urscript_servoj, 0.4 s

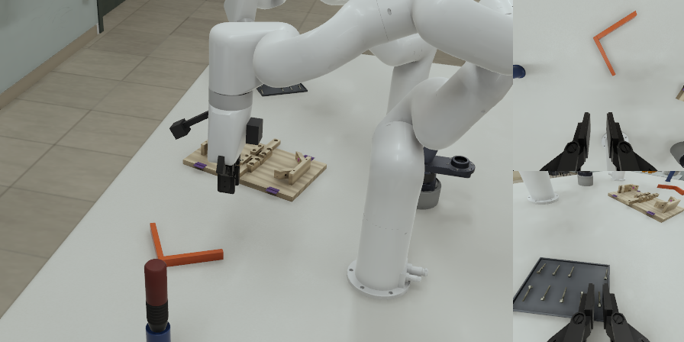R joints -37 68 9 50 14 115 -160, 512 -518 46, -50 68 -54, 79 62 6, 11. L joints -5 -34 -8 147 -5 67 -9, 353 405 230, 0 0 -100, 0 -100 0, 22. Camera 65 1464 896, 19 -84 -51, -97 -24 4
servoj([-0.6400, 1.1901, 0.1491, 0.8740, 0.2432, 2.0130, -2.7868]) # right
rq_move(223) # right
servoj([-0.0797, -0.5986, -0.1458, 2.5674, -0.0931, 1.1676, -0.1655]) # left
rq_move(192) # left

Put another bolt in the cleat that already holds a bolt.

servoj([-0.6339, 1.2356, 0.1501, 0.8289, 0.2336, 2.0144, -2.7931]) # right
